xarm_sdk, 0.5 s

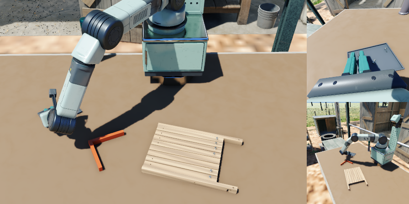R 282 -485 33, -75 -45 -49, -52 85 0, 13. Camera 1209 -91 915, -74 0 -67, 1 100 0
arm.set_servo_cartesian([281.8, -485.4, 33.3, 179.9, -60.9, -148.5])
arm.set_gripper_position(117)

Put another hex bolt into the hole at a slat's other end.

arm.set_servo_cartesian([267.6, -493.7, 20.9, 179.9, -60.9, -147.8])
